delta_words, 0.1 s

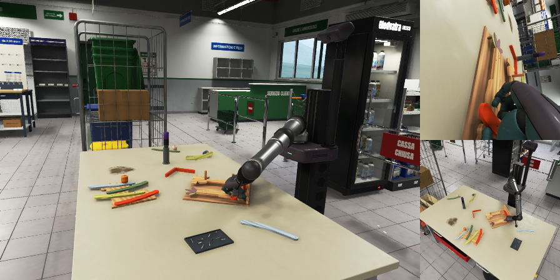R 134 545 1253, 29 84 45, -82 -3 57, 24, tips 16 20 106, 16 74 108, 6 43 73, -10 40 65, -21 39 59. Base. Camera 573, 1 22 98, 100 -3 0

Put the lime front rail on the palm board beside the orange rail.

R up 10 tipaway 0 close 1t501501500i500500500m500500500r500500500l500500501 B500500500
